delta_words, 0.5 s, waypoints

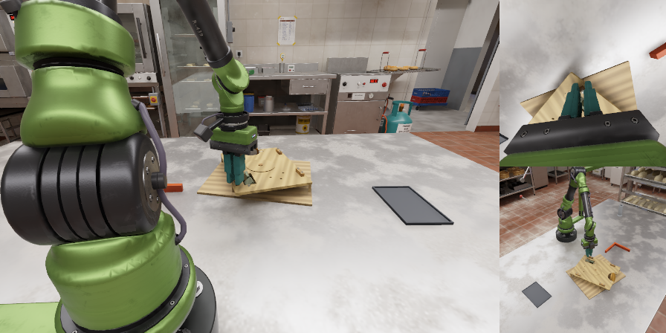R -37 256 484, 0 100 0, -91 0 42, 11. Camera 314, -1 43 90, 100 1 0

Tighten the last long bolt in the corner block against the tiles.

R right 5 ccw 44
